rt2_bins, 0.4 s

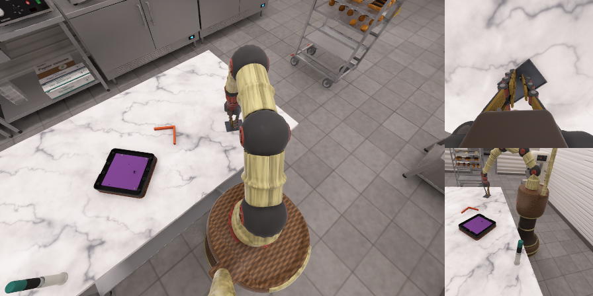R 530 -343 35, -12 1 -99, 90 42 -10, 15. Base. Camera 30 146 1004, 38 -30 -88, -62 -78 0

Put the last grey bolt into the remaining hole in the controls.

0 129 130 122 128 128 123 226 128 128 128
